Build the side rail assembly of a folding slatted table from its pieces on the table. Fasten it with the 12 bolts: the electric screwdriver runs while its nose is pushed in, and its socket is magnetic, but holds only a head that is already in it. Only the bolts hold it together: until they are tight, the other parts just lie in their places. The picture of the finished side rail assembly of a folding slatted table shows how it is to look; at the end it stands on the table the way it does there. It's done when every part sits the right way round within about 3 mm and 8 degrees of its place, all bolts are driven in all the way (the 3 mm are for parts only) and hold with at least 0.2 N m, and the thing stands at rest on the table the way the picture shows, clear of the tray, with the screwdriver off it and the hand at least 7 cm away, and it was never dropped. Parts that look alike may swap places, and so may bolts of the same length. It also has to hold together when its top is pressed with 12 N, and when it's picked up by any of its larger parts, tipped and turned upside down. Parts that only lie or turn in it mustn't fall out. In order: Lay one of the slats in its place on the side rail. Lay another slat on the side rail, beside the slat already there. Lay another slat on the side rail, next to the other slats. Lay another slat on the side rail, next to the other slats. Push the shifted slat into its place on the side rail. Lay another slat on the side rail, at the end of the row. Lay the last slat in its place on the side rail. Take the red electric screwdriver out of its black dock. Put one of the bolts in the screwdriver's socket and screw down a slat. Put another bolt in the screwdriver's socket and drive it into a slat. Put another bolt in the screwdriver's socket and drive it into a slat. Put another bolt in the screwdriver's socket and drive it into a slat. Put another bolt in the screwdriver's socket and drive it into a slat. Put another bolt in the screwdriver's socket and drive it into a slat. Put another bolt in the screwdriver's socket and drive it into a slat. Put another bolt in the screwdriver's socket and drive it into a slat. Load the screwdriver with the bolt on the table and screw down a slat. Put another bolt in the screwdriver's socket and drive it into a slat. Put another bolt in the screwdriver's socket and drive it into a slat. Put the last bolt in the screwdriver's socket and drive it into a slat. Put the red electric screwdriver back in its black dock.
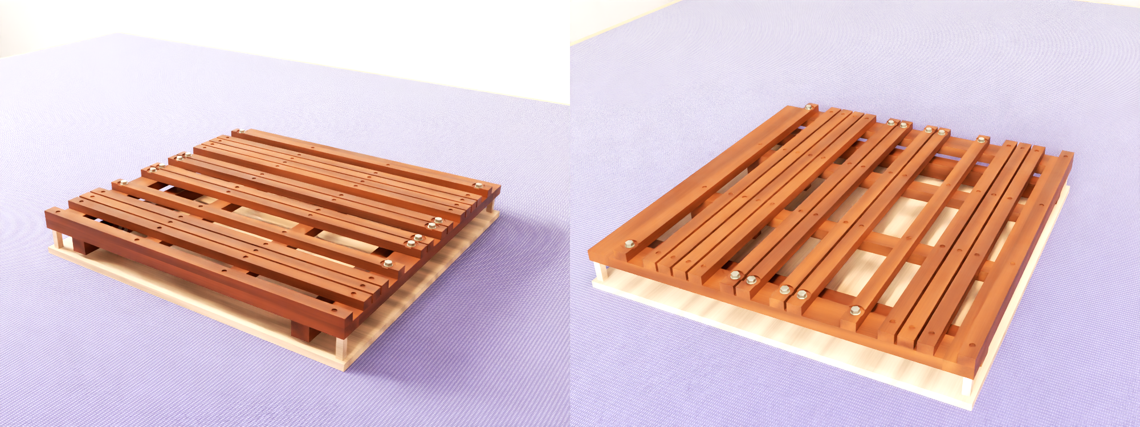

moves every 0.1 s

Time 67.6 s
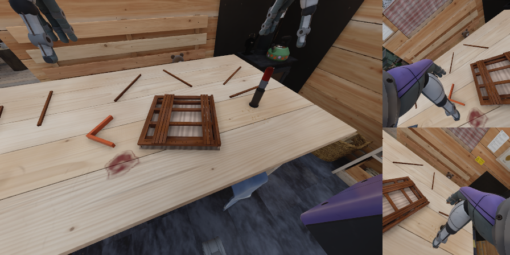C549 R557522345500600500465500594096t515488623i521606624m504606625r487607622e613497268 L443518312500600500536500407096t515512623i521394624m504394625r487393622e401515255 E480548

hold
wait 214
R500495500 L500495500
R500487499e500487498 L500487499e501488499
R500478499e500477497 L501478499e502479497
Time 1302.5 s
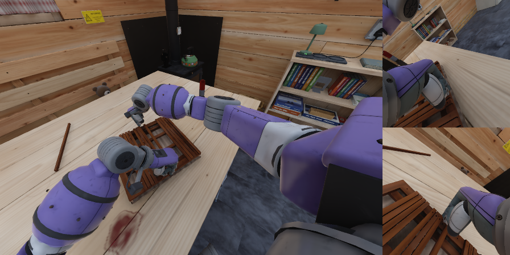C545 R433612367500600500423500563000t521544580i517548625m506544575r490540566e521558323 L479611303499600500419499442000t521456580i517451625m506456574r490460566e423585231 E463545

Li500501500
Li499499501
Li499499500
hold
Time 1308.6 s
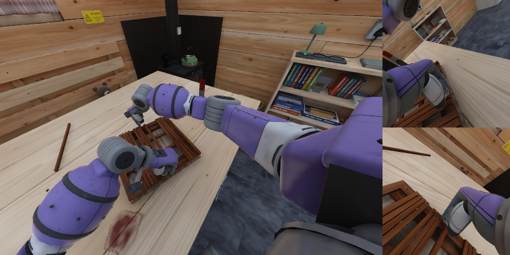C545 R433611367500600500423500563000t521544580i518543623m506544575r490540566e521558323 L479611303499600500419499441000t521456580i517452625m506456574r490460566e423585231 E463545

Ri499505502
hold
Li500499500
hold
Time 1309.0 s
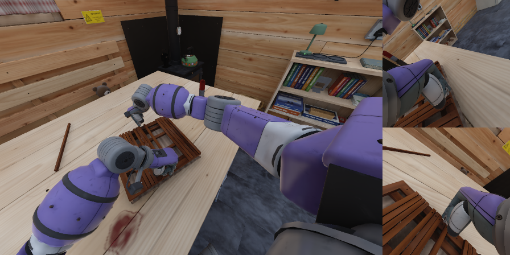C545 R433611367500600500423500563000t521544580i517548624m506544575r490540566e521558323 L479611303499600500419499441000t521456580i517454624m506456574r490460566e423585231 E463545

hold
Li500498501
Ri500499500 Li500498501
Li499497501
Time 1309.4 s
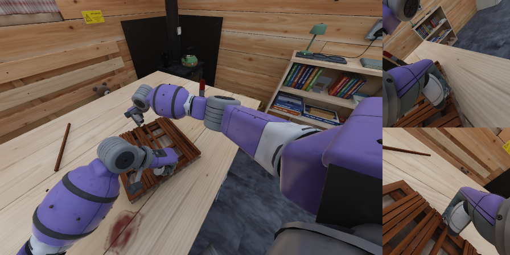C545 R433612367500600500423500563000t521544580i517549625m506544575r490540566e521558323 L479611303499600500419499441000t521456580i518455624m506456575r490460566e423585231 E463545

hold
hold
hold
hold
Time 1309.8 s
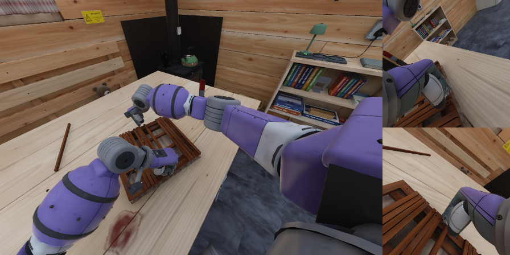C545 R433612367500600500423500563000t521544580i517549625m506544575r490540566e521558323 L479612303499600500419499441000t521456580i517452624m506456574r490460566e423585231 E463545

hold
Ri500498499
hold
hold
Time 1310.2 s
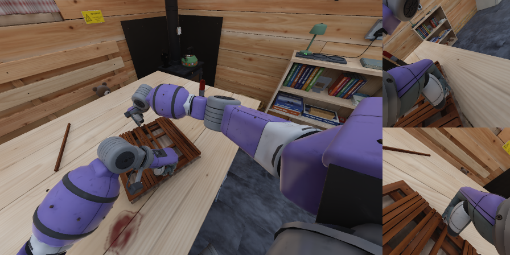C545 R433611367500600500423500563000t521544580i517548624m506544575r490540566e521558323 L479611303499600500419499441000t521456580i517452624m506456574r490460566e423585231 E463545

Ri500502501
Ri500500501
hold
hold
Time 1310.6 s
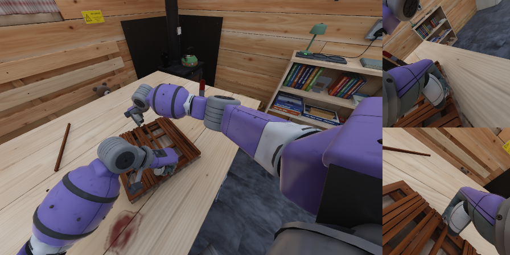C545 R433611367500600500423500563000t521544580i517548624m506544575r490540566e521558323 L479611303499600500419499441000t521456580i517452624m506456574r490460566e423585231 E463545

Ri500499500
Ri500498500
Ri500499500
hold
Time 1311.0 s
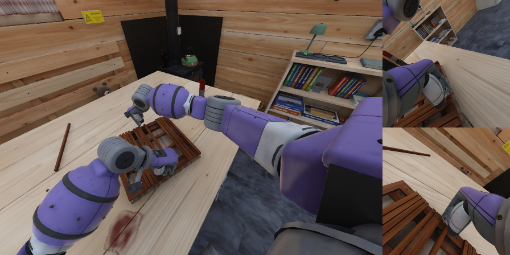C545 R433611367500600500423500563000t521544580i517548624m506544575r490540566e521558323 L479611303499600500419499441000t521456580i517452624m506456574r490460566e423585231 E463545

hold
hold
hold
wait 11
Ri500498499 Li500499500
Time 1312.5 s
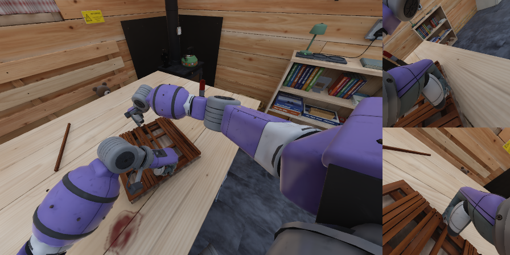C545 R433612367500600500423500563000t521544580i517548625m506544575r490540566e521558323 L479612303499600500419499441000t521456580i517452624m506456574r490460566e423585231 E463545

hold
Ri500499500
hold
hold
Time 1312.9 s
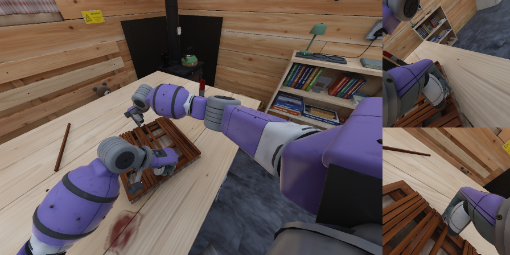C545 R433611367500600500423500563000t521544580i517548624m506544575r490540566e521558323 L479611303499600500419499441000t521456580i518455624m506456575r490460566e423585231 E463545

Ri500499500 Li500498501
R500503499i500501500 Li499498501
hold
Ri500501500
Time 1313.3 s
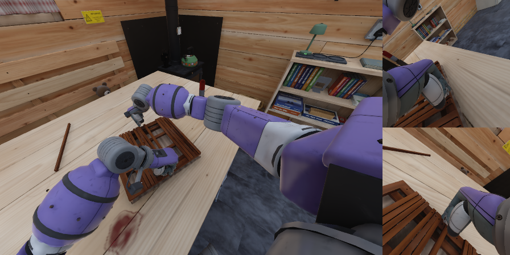C545 R433611367500600500423500563000t521544580i518545623m506544575r490540566e520558323 L479611303499600500419499441000t521456580i517454624m506456575r490460566e423585231 E463545

hold
hold
hold
hold
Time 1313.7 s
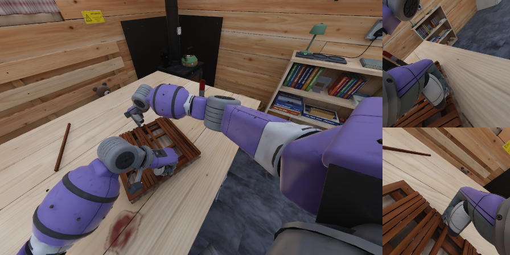C545 R433611367500600500423500563000t521544580i518544623m506544575r490540566e521558323 L479611303499600500419499441000t521456580i517453624m506456574r490460566e423585231 E463545

Ri499505502
Ri499504502
hold
hold
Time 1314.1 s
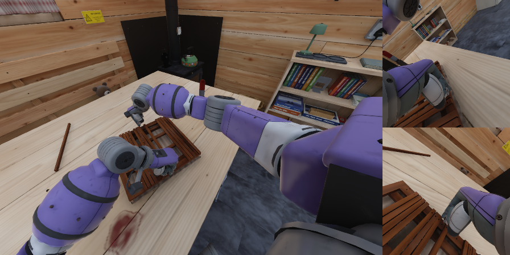C545 R433611367500600500423500563000t521544580i517547624m506544575r490540566e521558323 L479611303499600500419499441000t521456580i517453624m506456574r490460566e423585231 E463545

hold
Ri500501500
Ri500499500
hold
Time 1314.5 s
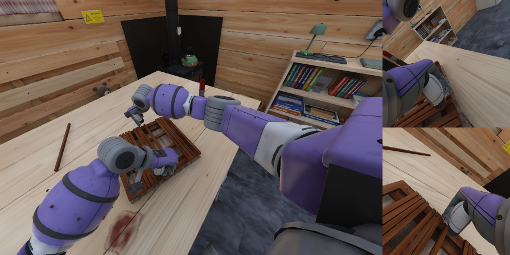C545 R433611367500600500423500563000t521544580i517549625m506544575r490540566e521558323 L479611303499600500419499441000t521456580i517454624m506456574r490460566e423585231 E463545

hold
hold
Li500498501
hold
hold
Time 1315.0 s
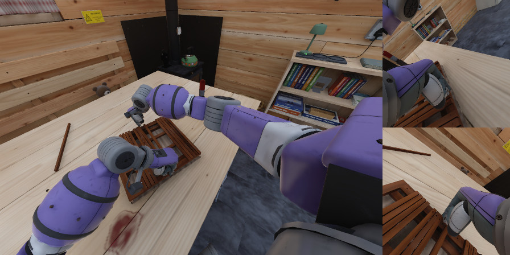C545 R433611367500600500423500563000t521544580i517549625m506544575r490540566e521558323 L479611303499600500419499441000t521456580i518452625m506456574r490460566e423585231 E463545

hold
hold
hold
hold
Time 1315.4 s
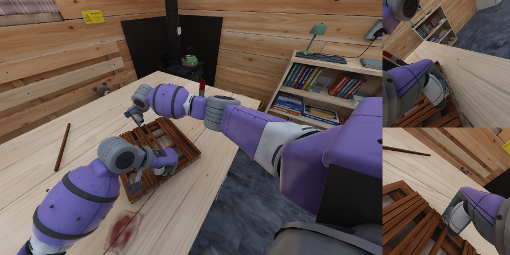C545 R433612367500600500423500563000t521544580i517548625m506544575r490540566e520558323 L479611303499600500419499441000t521456580i518452625m506456574r490460566e423585231 E463545

hold
Li500501500
hold
hold
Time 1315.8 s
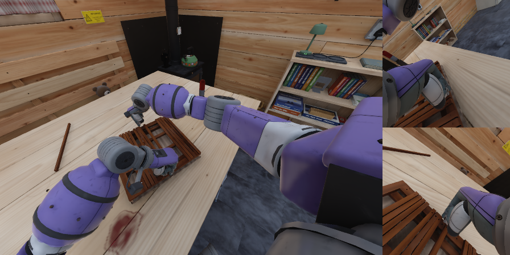C545 R433611367500600500423500563000t521544580i517548625m506544575r490540566e521558323 L479611303499600500419499441000t521456580i518453624m506456574r490460566e423585231 E463545

hold
hold
hold
hold
Li499498501
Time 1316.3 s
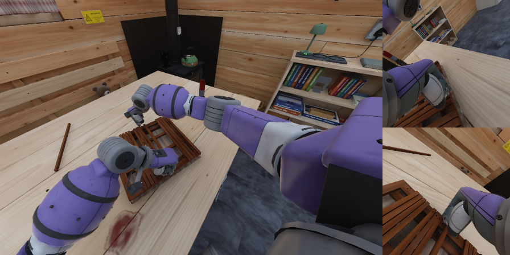C545 R433612367500600500423500563000t521544580i517548625m506544575r490540566e521558323 L479612303499600500419499441000t521456580i518454624m506456574r490460566e423585231 E463545

hold
hold
hold
hold
Li500501500
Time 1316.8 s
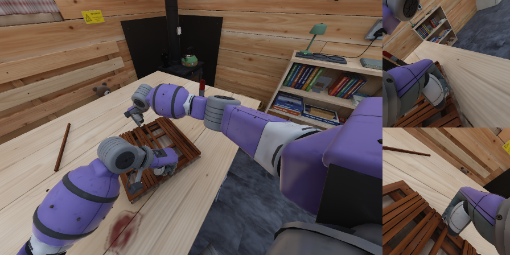C545 R433611367500600500423500563000t521544580i517548625m506544575r490540566e521558323 L479611303499600500419499442000t521456580i517452625m506456574r490460566e423585231 E463545

hold
hold
Li500499500
hold
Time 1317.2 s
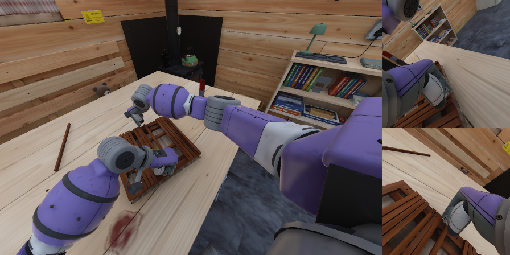C545 R433611367500600500423500563000t521544580i517548625m506544575r490540566e521558323 L479611303499600500419499441000t521456580i517454624m506456574r490460566e423585231 E463545

Li500498501
hold
hold
hold
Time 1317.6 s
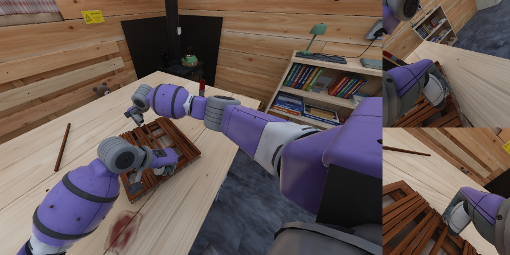C545 R433611367500600500423500563000t521544580i517548625m506544575r490540566e521558323 L479611303499600500419499441000t521456580i518453624m506456574r490460566e423585231 E463545

hold
hold
hold
hold
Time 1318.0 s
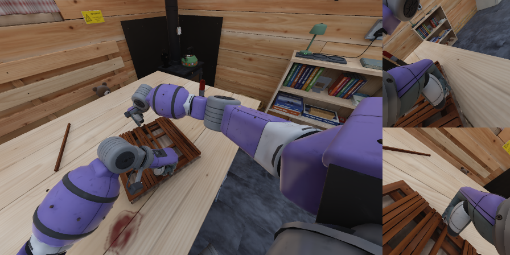C545 R433611367500600500423500563000t521544580i517548625m506544575r490540566e520558323 L479611303499600500419499441000t521456580i518453624m506456574r490460566e423585231 E463545

hold
hold
Li499499500
hold
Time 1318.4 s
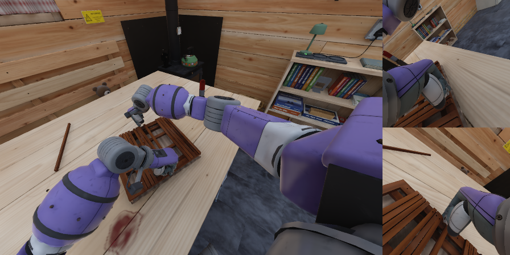C545 R433612367500600500423500563000t521544580i517549625m506544575r490540566e521558323 L479611303499600500419499442000t521456580i518453624m506456574r490460566e423585231 E463545

hold
hold
Li500498501
hold
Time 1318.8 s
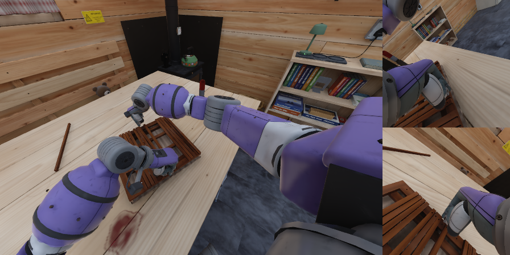C545 R433611367500600500423500563000t521544580i517548625m506544575r490540566e520558323 L479611303499600500419499441000t521456580i518454624m506456575r490460566e423585231 E463545

hold
Li499498501
hold
hold
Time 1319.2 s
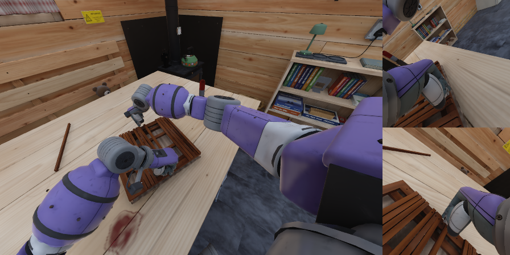C545 R433611367500600500423500563000t521544580i517548625m506544575r490540566e520558323 L479611303499600500419499441000t521456580i517453624m506456574r490460566e423585231 E463545

hold
hold
hold
hold
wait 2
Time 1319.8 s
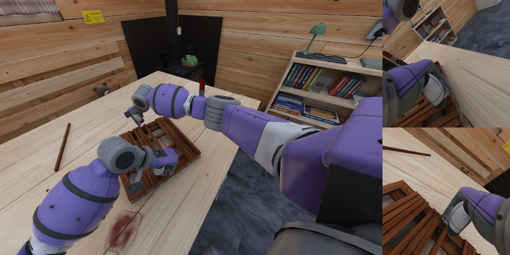C545 R433611367500600500423500563000t521544580i517548625m506544575r490540566e520558323 L479611303499600500419499441000t521456580i517453624m506456574r490460566e423585231 E463545

hold
hold
hold
hold
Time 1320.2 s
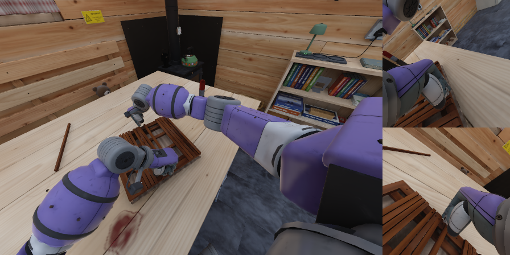C545 R433612367500600500423500563000t521544580i517548625m506544575r490540566e521558323 L479611303499600500419499441000t521456580i517453624m506456574r490460566e423585231 E463545

hold
hold
hold
hold
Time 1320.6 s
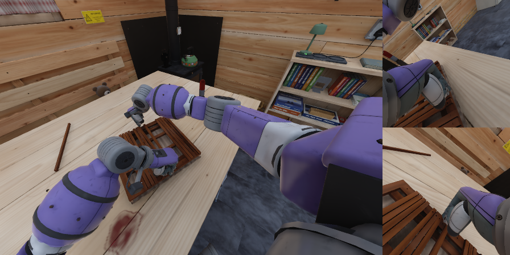C545 R433612367500600500423500563000t521544580i517548625m506544575r490540566e521558323 L479611303499600500419499441000t521456580i517454624m506456574r490460566e423585231 E463545

hold
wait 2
Li500497501
hold
hold
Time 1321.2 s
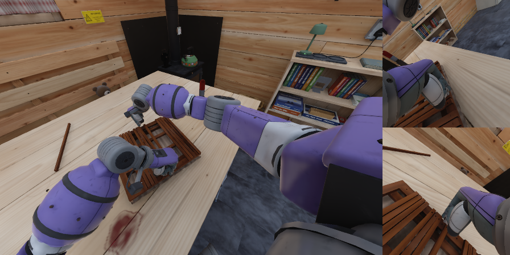C545 R433611367500600500423500563000t521544580i517548625m506544575r490540566e521558323 L479611303499600500419499441000t521456580i518453624m506456574r490460566e423585231 E463545

Li499499500
hold
hold
Li500498501
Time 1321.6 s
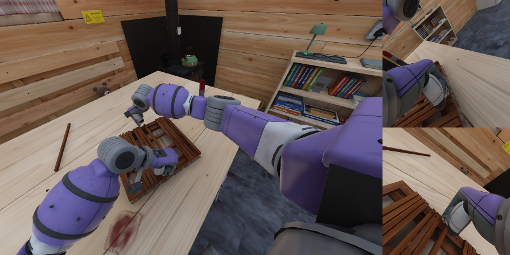C545 R433611367500600500423500563000t521544580i517548625m506544575r490540566e521558323 L479611303499600500419499441000t521456580i518455624m506456575r490460566e423585231 E463545

hold
hold
hold
hold
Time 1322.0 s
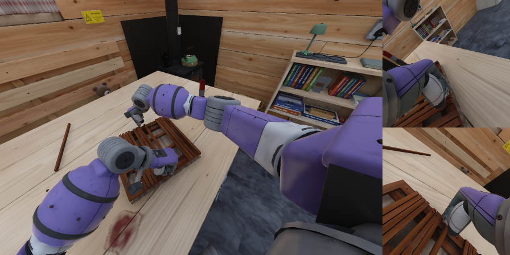C545 R433612367500600500423500563000t521544580i517548625m506544575r490540566e521558323 L479611303499600500419499441000t521456580i518453624m506456574r490460566e423585231 E463545

hold
Li499499500
hold
hold
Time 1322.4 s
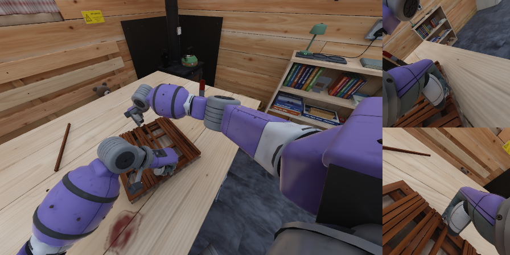C545 R433611367500600500423500563000t521544580i517548625m506544575r490540566e521558323 L479611303499600500419499441000t521456580i518454624m506456575r490460566e423585231 E463545

hold
hold
hold
hold
Li500498501
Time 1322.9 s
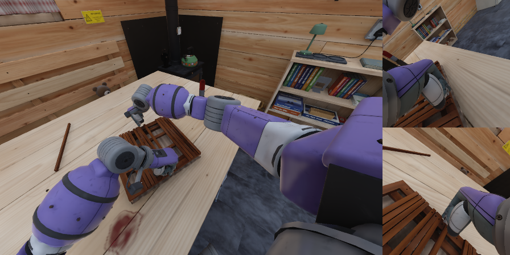C545 R433611367500600500423500563000t521544580i517548625m506544575r490540566e521558323 L479611303499600500419499441000t521456580i518454624m506456575r490460566e423585231 E463545

hold
hold
Li499498501
hold
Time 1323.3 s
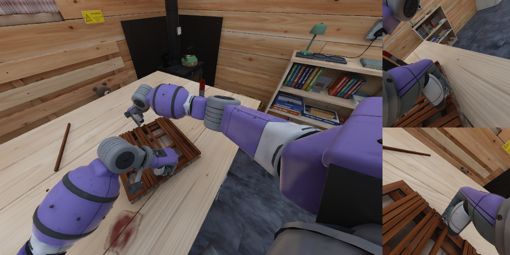C545 R433611367500600500423500563000t521544580i517548625m506544575r490540566e521558323 L479611303499600500419499441000t521456580i518453624m506456574r490460566e423585231 E463545

hold
hold
hold
hold
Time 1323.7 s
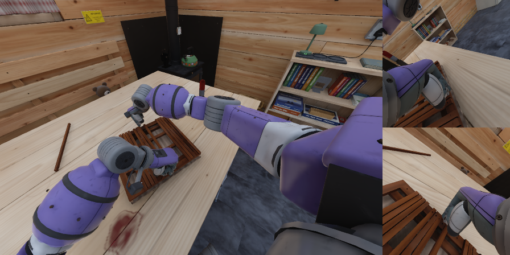C545 R433612367500600500423500563000t521544580i517548625m506544575r490540566e521558323 L479611303499600500419499441000t521456580i517453624m506456574r490460566e423585231 E463545

hold
hold
hold
hold
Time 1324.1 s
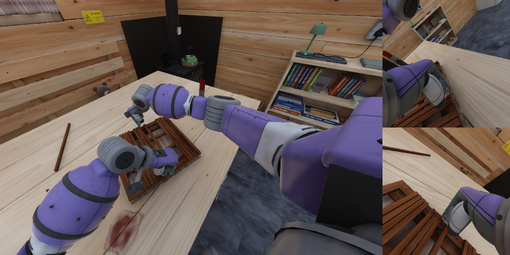C545 R433611367500600500423500563000t521544580i517548625m506544575r490540566e521558323 L479611303499600500419499441000t521456580i517453624m506456574r490460566e423585231 E463545

hold
hold
hold
hold
